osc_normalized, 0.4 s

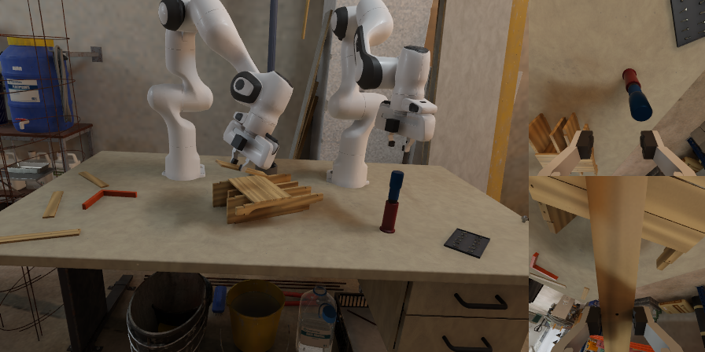R 486 -95 201, 9 -43 -90, 74 63 -23, 30. L 440 395 270, 0 0 -100, 91 42 0, 46. Camera 1473 -36 515, -94 2 -33, 0 100 5

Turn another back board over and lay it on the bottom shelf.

[-0.010, -0.028, -0.153, 0.237, 0.134, 0.758, 1.00, -0.002, -0.001, -0.004, 0.000, 0.000, 0.000, -0.16]
